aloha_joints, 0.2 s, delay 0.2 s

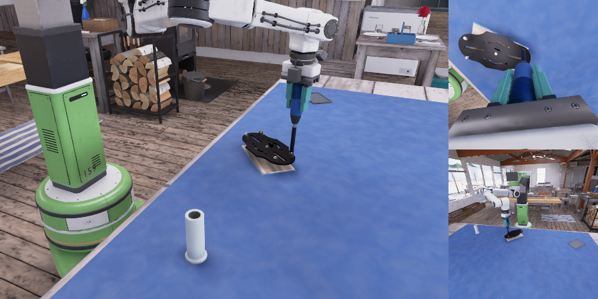R joints 42 102 -101 95 -79 78 -25, 807 49 209, 0 0 -100, 97 -25 0, 34. Torso joints 386. Base. Camera 1021 -912 557, -37 81 -46, 91 42 0
[0.737, 1.777, -1.769, 1.664, -1.381, 1.359, -0.437, 0.36, 0.386, 0.000, 0.000, 0.000]

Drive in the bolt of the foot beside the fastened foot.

[0.731, 1.777, -1.770, 1.655, -1.383, 1.359, -0.438, 0.00, 0.386, 0.000, 0.000, 0.000]
